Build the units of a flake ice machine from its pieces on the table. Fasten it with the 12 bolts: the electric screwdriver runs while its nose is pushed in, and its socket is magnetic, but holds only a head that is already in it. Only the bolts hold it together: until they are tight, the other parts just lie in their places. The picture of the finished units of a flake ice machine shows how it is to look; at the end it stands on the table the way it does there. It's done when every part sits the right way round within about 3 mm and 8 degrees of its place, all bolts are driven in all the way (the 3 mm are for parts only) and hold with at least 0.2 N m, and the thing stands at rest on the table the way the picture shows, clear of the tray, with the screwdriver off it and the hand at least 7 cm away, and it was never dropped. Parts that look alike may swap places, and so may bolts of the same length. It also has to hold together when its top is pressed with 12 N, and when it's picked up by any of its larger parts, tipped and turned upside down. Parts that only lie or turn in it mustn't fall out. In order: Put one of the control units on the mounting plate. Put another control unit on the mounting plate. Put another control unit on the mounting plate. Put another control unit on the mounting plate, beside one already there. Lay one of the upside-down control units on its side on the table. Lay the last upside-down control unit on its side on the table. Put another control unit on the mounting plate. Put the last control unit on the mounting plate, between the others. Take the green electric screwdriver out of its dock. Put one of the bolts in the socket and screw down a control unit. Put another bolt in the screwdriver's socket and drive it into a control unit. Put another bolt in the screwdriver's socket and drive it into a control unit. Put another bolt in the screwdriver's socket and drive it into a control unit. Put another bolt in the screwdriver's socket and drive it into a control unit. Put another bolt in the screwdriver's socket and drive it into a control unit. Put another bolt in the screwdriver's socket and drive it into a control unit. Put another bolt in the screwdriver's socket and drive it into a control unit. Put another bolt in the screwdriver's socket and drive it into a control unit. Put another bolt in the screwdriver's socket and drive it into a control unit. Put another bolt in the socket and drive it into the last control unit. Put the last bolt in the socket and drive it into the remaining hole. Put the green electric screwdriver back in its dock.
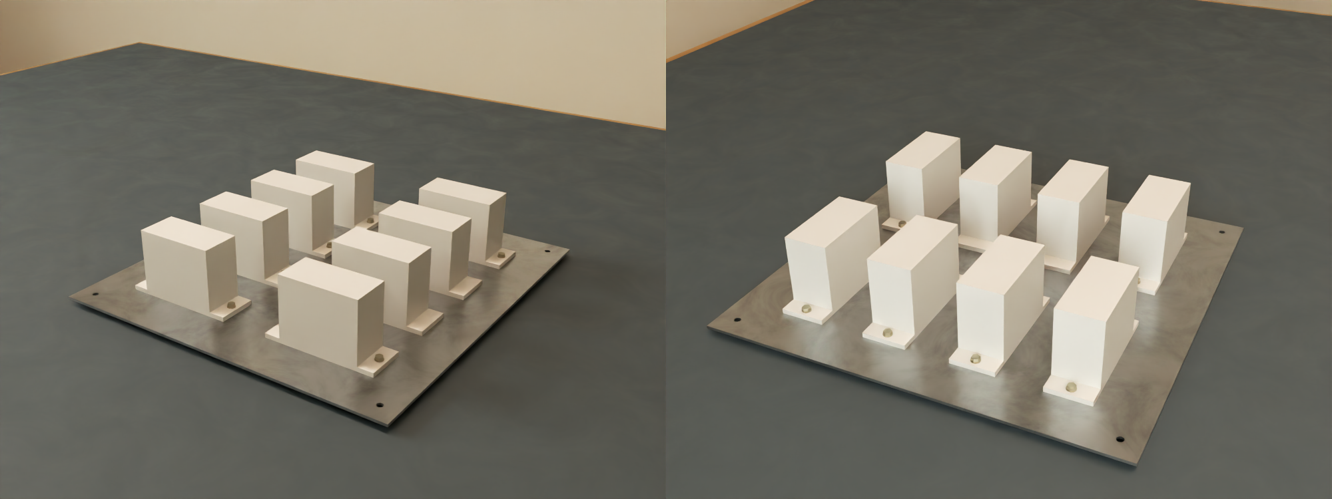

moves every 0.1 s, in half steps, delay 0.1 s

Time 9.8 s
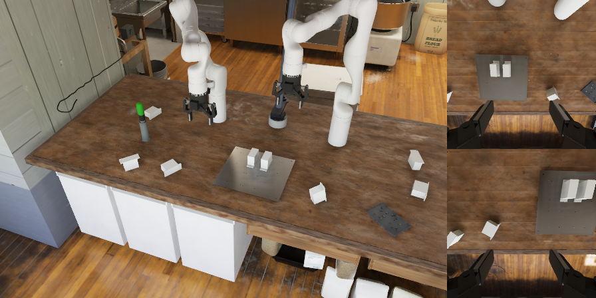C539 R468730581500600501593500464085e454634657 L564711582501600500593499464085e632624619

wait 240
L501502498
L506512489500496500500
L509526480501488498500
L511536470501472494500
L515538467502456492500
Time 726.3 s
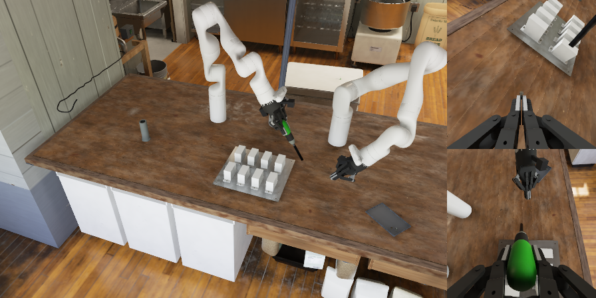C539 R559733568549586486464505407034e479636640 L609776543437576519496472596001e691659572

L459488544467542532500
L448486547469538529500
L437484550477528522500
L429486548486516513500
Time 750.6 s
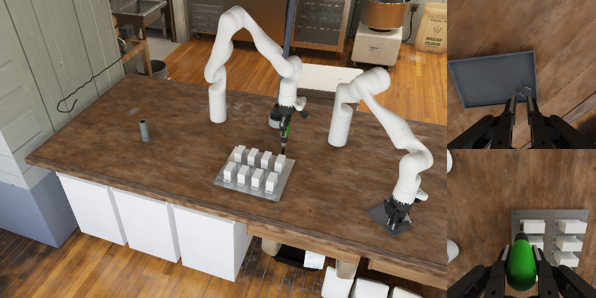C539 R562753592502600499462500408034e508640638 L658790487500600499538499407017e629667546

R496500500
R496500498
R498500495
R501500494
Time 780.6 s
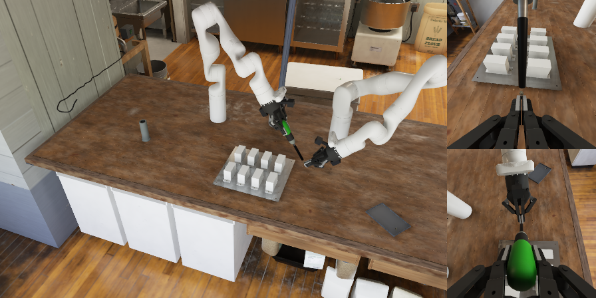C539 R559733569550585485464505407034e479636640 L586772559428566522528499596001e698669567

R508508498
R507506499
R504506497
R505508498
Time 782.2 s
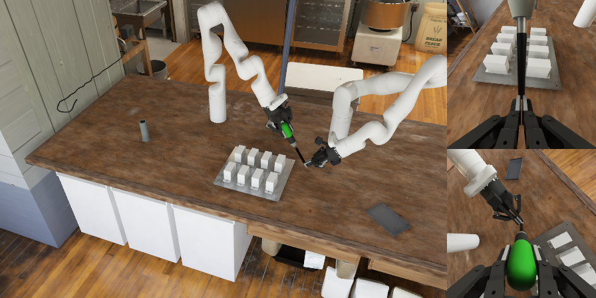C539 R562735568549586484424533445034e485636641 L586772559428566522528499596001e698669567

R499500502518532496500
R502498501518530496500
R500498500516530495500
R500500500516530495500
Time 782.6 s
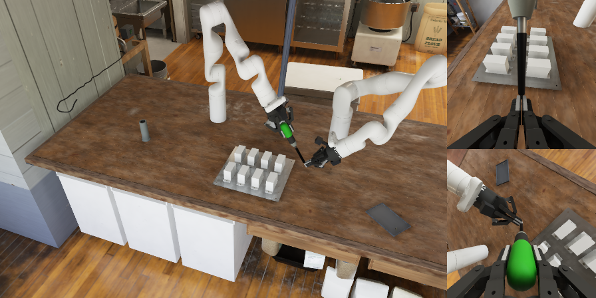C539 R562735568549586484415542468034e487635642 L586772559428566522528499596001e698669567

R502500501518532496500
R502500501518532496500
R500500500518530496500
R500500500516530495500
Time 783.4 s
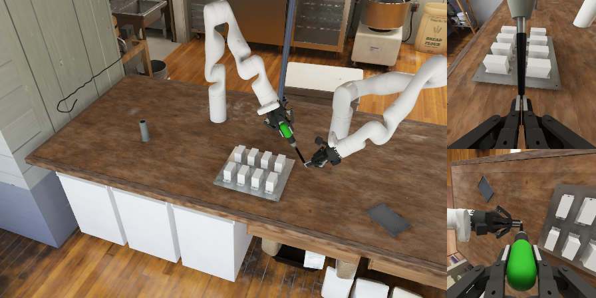C539 R563735567548586483416550520034e492634644 L586772559428566522528499596001e698669567

R501500498514522496500
hold
hold
hold
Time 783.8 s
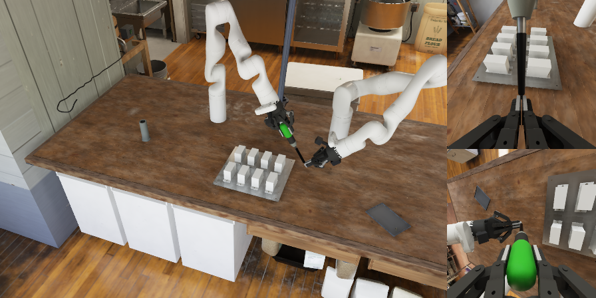C539 R563734567547587484420550534034e493634644 L586772559428566522528499596001e698669567

hold
Re493502496
hold
R500500500
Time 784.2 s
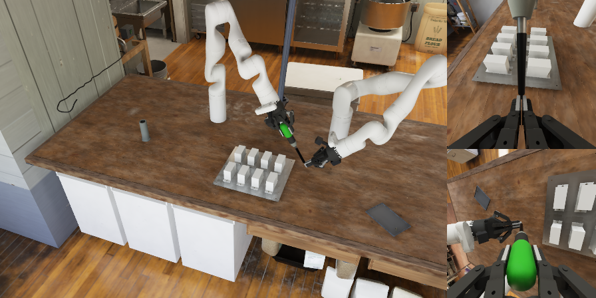C539 R563734567547587484420550534034e492634644 L586772559428566522528499596001e698669567

hold
hold
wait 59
L499500502500500500514
L499500502500500500505
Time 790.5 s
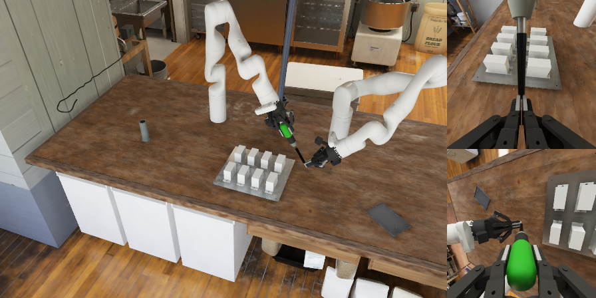C539 R563734567547587484420550534034e492634644 L586772559428566522528499596001e698669567

hold
hold
L501500498
hold
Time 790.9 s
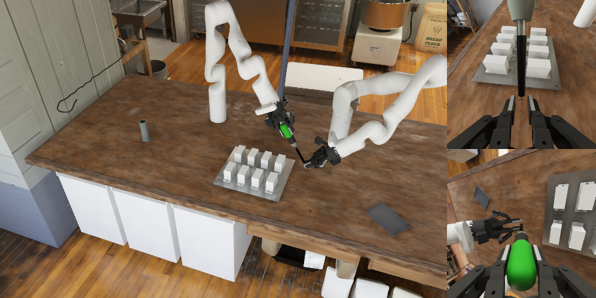C539 R563735567547587484420550534034e492635644 L586772559428566522528499596020e698669567

hold
hold
hold
R494490503 L509500496
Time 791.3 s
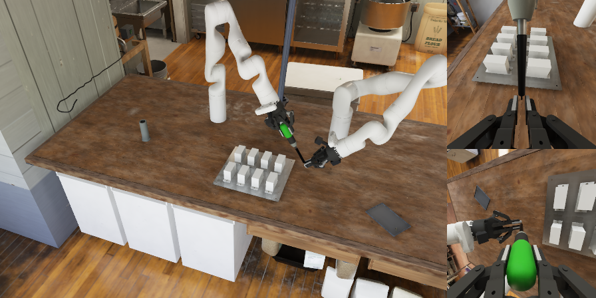C539 R563735567547587484420550534034e492635644 L586772559428566522528499596011e698669567

R484478505 L526500489
R465476511496494503500 L546502473
R448486520493482510500 L560504459497502501500
R441496525489468517500 L567506443491508495500
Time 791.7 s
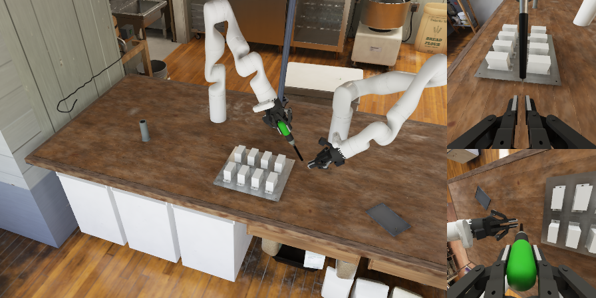C539 R558731569546587484418549530034e489632648 L592772555428566522528499596011e703670570

R442498524484456521500 L565508428484514492500
R445498523483450523500 L561508419475522487500
R447500524485448524500 L559510418469528481495
R447498524485446524500 L557506419467534478500
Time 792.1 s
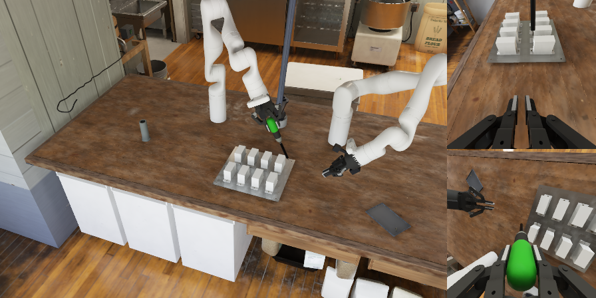C539 R546732574537592487407537498034e487631651 L606774541435573520539510591011e701669570

R447498524487444525500 L558506420465536477500
R448498525490444524500 L560508421466538475500
R451498524490446522500 L562512422468540476500
R449500523493446521500 L564512423470542475500
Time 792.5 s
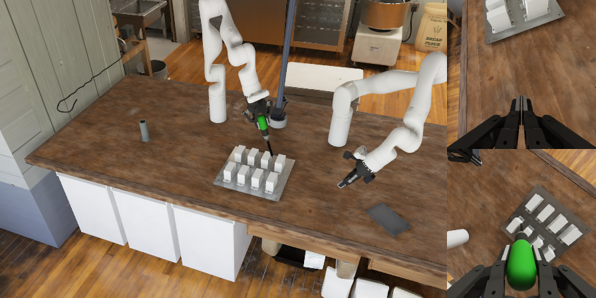C539 R534732580525596491411519458034e485630654 L618775525452586515563522574002e695666567

R451500524496446520500 L565510424471542473500
R449498523498446521500 L565508424474542473500
R450496521499446520500 L568508423478540473500
R448496520500448518500 L573510428481540472500
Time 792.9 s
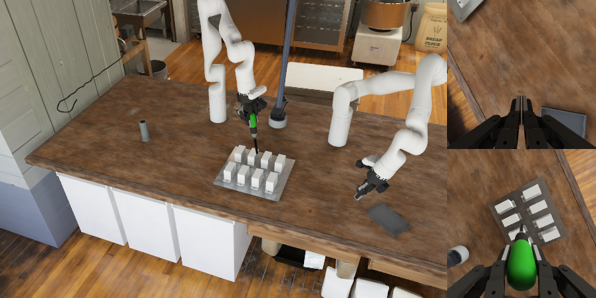C539 R523732585513599495433505426034e484629656 L632778509472595509586521547002e690667562

R446498521500452516500 L572508432483542473500
R448508522502462513500 L574508433485542474500
R452520522502474508500 L577510432486540475500
R464536517503488504500 L572516437492532477500
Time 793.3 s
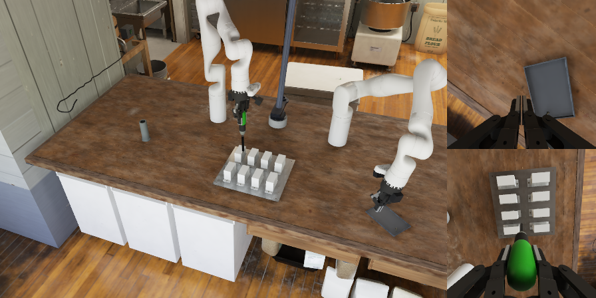C539 R512733589504600499459500409034e481628658 L648779495491600503598508519002e686671557

R481546510 L564520443495522484500
R495552504 L549532456496512491500
R499552502 L536542471
R502542501 L516542483
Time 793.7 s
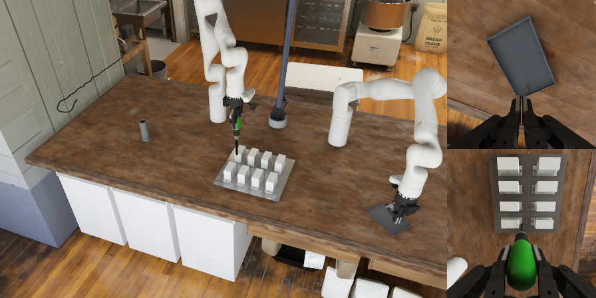C539 R508743591503600500462501408034e481629655 L661785485500600501600500505002e686678552

R501530503 L506532494
R501514503 L499518497
L498506499
hold
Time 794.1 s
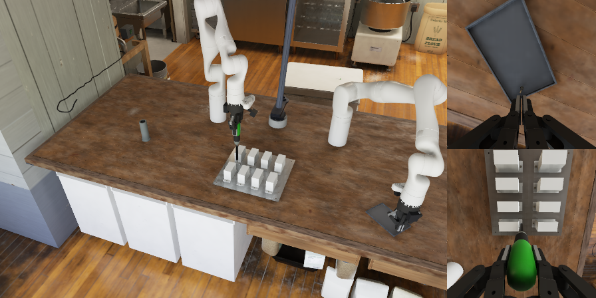C539 R508749592503600500462501408034e481630653 L662790483501600500600499505002e687680550

R500498500
hold
hold
L500500500
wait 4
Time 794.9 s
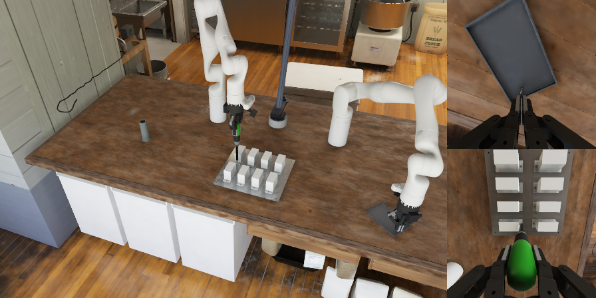C539 R508749592503600500462501408034e481630653 L662791483501600500600499505002e687680550

hold
hold
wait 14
R500500500
R502504501
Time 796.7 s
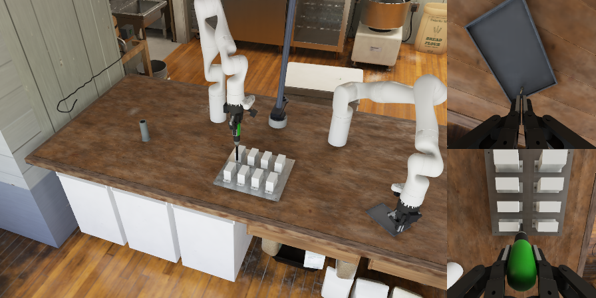C539 R508749592503600500462501408034e481630653 L662791483501600500600499505002e687680550

R501510503
R501510503
R500508500
R500506500
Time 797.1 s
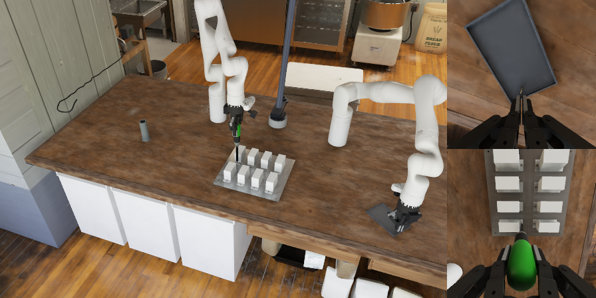C539 R508751592503600500462501408034e481630653 L662791483501600500600499505002e687680550

hold
R499504502
hold
R497502501
hold
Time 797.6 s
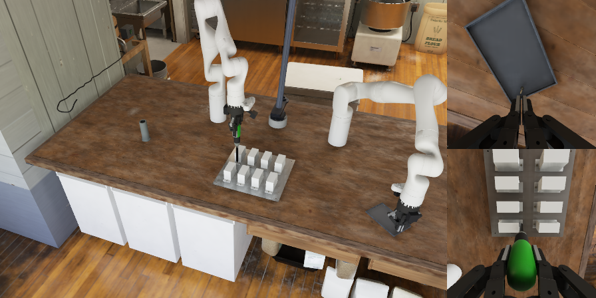C539 R508751592503600499462500408034e481630653 L662791483501600500600499505002e687680550

R498502499
R501500498
R503500499
hold
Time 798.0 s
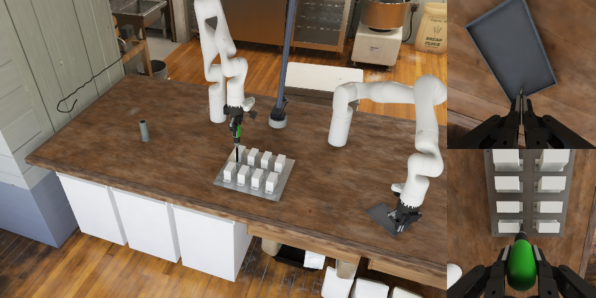C539 R508751592503600500462501408034e481630652 L662791483501600500600499505002e687680550

R502500501
R501500503
hold
R500500504
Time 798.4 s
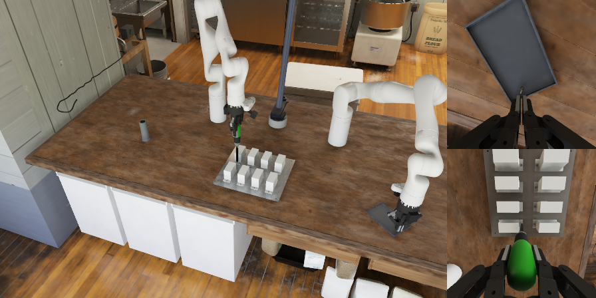C539 R508751592503600499462500408034e481630653 L662791483501600500600499505002e687680550

R497500501
hold
R496498498
R497500496
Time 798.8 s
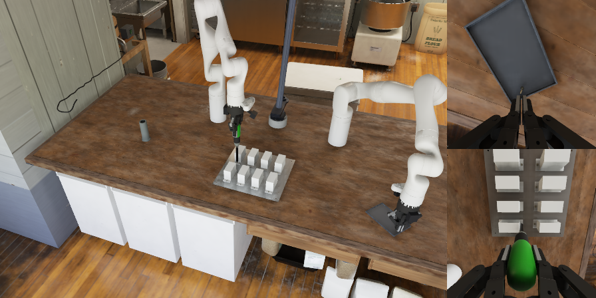C539 R508751592503600500462501408034e481630653 L662791483501600500600499505002e687680550

R498502495
R503502495
R504500497
R504500500
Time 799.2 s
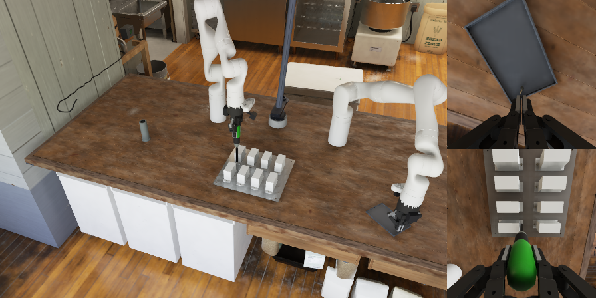C539 R508752592503600500462501408034e481631651 L662791483501600500600499505002e687680550

R504500502
R503500504
R502500505
R498502504
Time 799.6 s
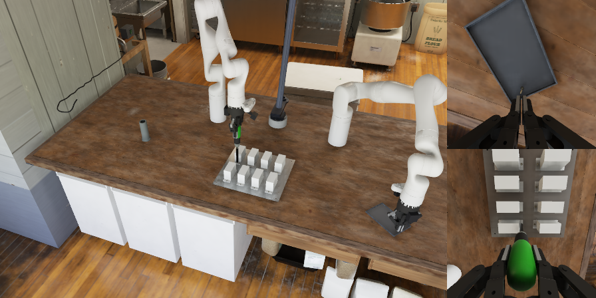C539 R509752592502600499462500408034e481631652 L662791483501600500600499505002e687680550

R496502503
R496502500
R498502499
R501502498
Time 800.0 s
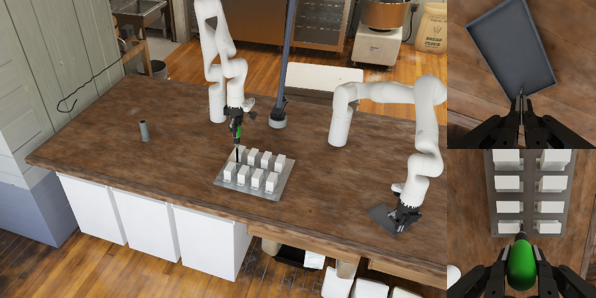C539 R508753592503600499462501408034e481631652 L662791483501600500600499505002e687680550

hold
hold
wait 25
R498504499
R498506499
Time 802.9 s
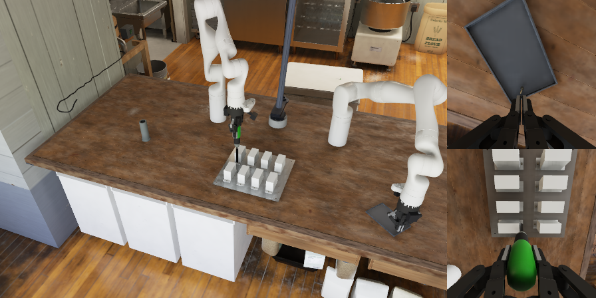C539 R508753592503600500462501408034e481631652 L662791483501600500600499505002e687680550

R498508499
R500506500
hold
hold
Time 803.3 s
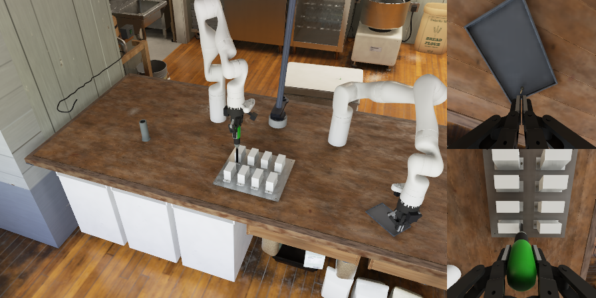C539 R508753592503600500462501408034e481631651 L662790483501600500600499505002e687680550

hold
R500506500
R500508500
hold
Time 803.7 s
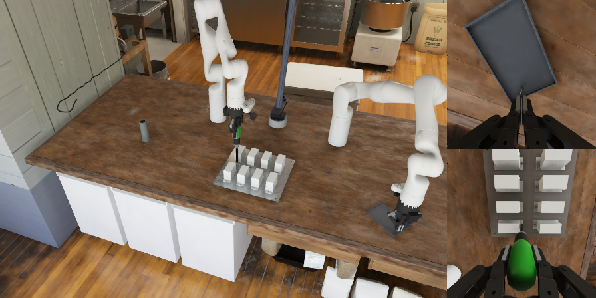C539 R508753592503600500462501408034e481631651 L662790483501600500600499505002e687680550

R500508500
hold
R500510500
hold
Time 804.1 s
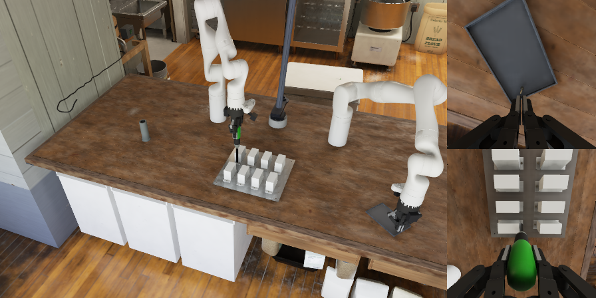C539 R508753592503600500462501408034e481631651 L662790483501600500600499505002e687680550

hold
hold
R499508502
hold
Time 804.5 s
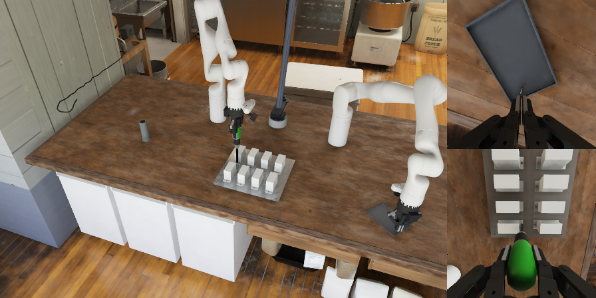C539 R508754592503600500462501408034e481631651 L662790483501600500600499505002e687680550

hold
R500508500
hold
hold
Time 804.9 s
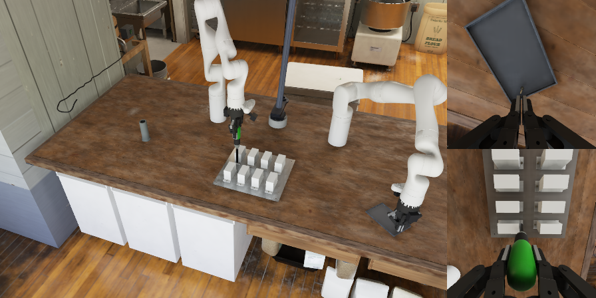C539 R508754592503600500462501408034e481631651 L662790483501600500600499505002e687680550

hold
R500510500
hold
hold
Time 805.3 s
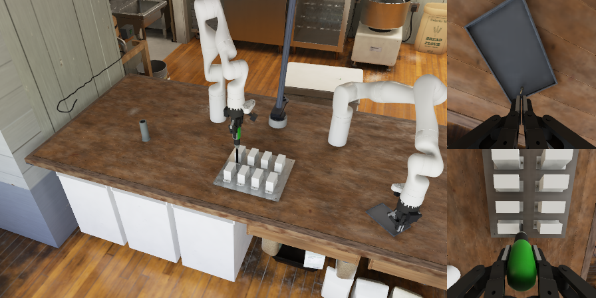C539 R508754592502600500462501408034e481631651 L662790483501600500600499505002e687680550

hold
hold
hold
hold
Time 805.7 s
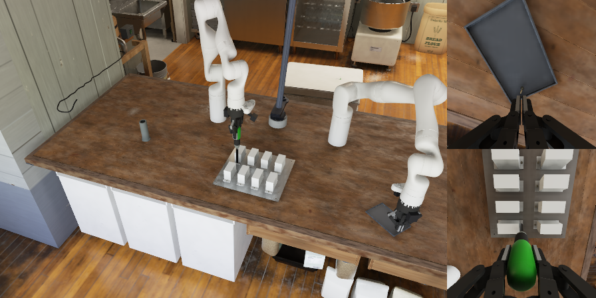C539 R508754592502600500462501408034e481631651 L662790483501600500600499505002e687680550

R499510502
hold
hold
R500508500
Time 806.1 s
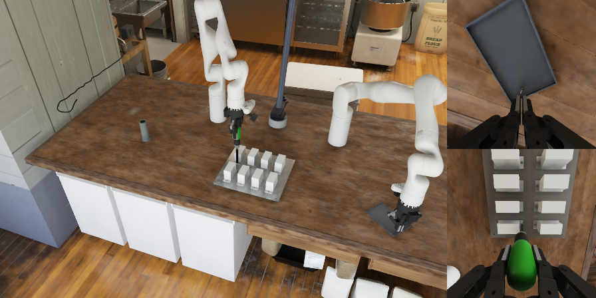C539 R508754592503600500462501408034e481631651 L662790483501600500600499505002e687680550

L500502500
L500508500501500498500
R500510500 L501514503
L499516502
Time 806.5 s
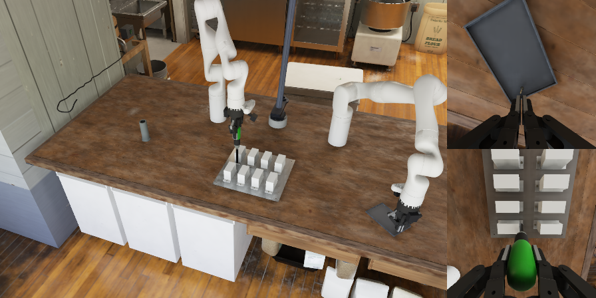C539 R508754592503600500462501408034e481631651 L662791483501600500600499505002e686681550

L501514503
L500508509
L500504516
L501500519
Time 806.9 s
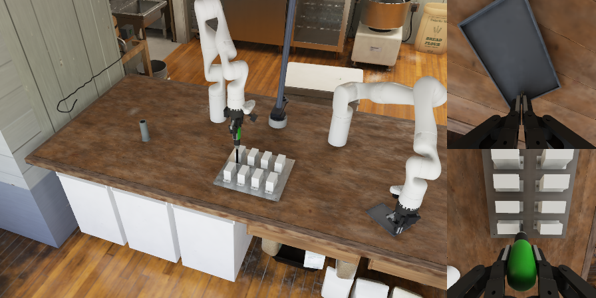C539 R508755592503600500462501408034e481631650 L662794485501600500600499505002e687681550

L500500518
L498500517
L501500514
R500510500 L502498508
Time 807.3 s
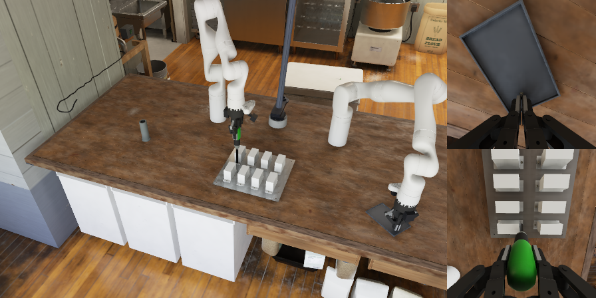C539 R508755592503600500462501408034e481631650 L662794488502600500600498505000e688678552

L500498504500502500500
L496488498500508500500
L497482496500514500507
L499486497500516500500
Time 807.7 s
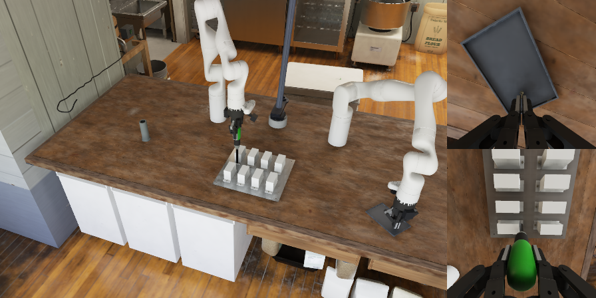C539 R508755592502600500462501407034e481631650 L662792489502600500600498501002e688678553

L501492498500516500500
hold
L498500499
hold
